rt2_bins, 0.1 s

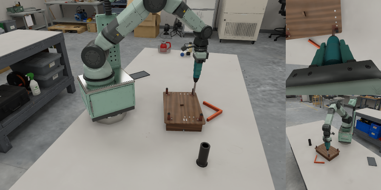R 157 493 229, 0 0 -100, -88 47 0, 36. Camera 920 -245 697, -76 39 -52, 46 89 -2

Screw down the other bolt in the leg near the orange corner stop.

0 128 128 128 128 128 128 255
